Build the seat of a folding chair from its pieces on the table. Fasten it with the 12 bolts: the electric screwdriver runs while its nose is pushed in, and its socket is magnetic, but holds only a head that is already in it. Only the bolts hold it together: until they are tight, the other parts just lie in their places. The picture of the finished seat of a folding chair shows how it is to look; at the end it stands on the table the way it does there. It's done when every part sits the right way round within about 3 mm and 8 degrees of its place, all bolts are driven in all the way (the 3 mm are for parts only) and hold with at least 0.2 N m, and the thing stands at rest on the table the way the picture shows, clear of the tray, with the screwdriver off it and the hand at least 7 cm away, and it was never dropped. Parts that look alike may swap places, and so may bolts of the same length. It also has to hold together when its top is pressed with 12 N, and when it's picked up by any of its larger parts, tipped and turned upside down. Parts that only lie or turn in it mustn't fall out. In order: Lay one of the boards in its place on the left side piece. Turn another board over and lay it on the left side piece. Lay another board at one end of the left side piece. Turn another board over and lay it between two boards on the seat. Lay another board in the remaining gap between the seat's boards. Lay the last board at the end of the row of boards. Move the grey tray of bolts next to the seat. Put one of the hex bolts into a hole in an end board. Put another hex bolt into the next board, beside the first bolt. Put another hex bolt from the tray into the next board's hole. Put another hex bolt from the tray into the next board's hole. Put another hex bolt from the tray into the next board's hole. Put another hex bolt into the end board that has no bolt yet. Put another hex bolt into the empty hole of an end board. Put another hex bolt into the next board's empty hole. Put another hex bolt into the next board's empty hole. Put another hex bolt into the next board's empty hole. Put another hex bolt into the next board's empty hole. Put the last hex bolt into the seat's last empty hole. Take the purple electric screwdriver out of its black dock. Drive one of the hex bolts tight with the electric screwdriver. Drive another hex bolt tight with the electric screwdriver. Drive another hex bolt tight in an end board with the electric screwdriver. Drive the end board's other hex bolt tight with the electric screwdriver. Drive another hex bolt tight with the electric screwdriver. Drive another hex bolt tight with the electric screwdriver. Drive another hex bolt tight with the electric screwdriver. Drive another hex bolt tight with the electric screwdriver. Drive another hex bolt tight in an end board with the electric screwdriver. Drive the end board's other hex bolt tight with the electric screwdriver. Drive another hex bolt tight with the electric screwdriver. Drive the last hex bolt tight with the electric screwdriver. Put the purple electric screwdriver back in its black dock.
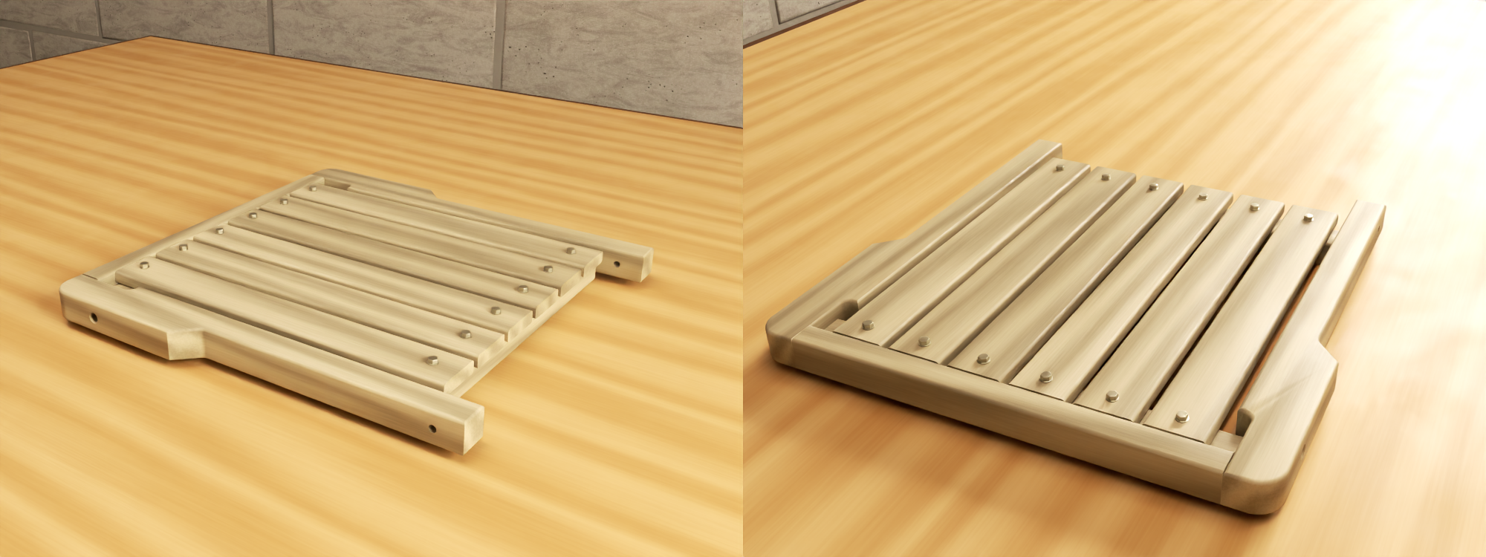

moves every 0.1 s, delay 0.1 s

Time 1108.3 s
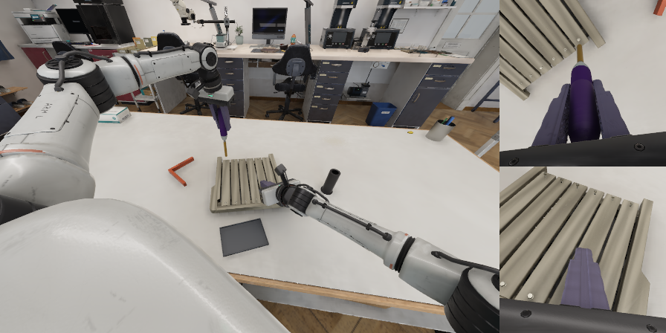C542 R514627363469557576593501537000e573563254 L473587405511597520408502540030e420525332 E538542

hold
hold
hold
hold
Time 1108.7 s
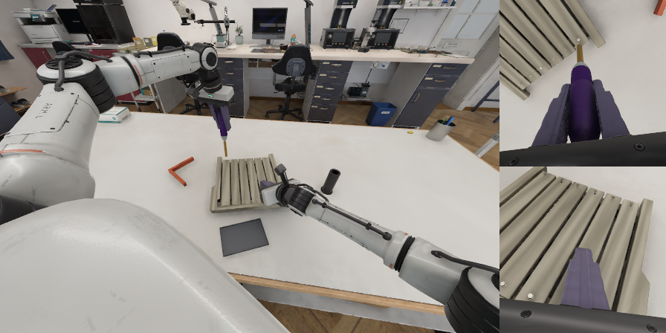C542 R514627363469557576593501537000e573563254 L473587405511597521408502540030e420525332 E538542

hold
hold
hold
hold
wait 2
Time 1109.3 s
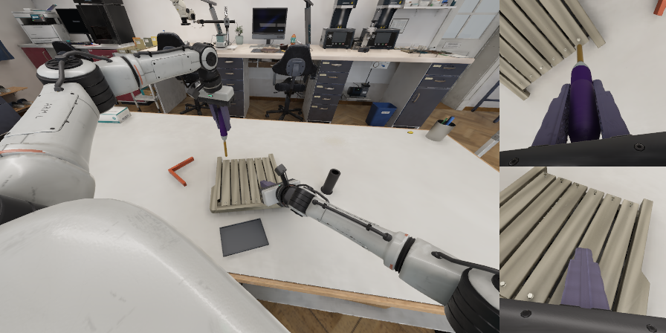C542 R514627363469557576593501537000e573563254 L473587405511597520408502540030e420525332 E538542

R502508499
hold
R502508499
L500500501
